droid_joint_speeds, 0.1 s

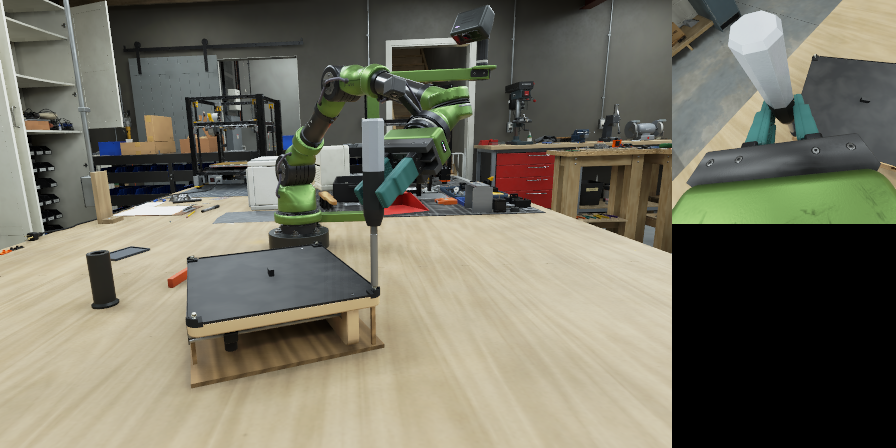R joints -35 46 0 62 -85 85 -104, 578 182 224, 60 -59 -54, -71 -71 -1, 28. Camera 1141 149 301, -98 -4 -20, -3 100 -3

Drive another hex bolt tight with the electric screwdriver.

[0.00, 0.00, 0.00, 0.00, 0.00, 0.00, 0.00, 1.00]
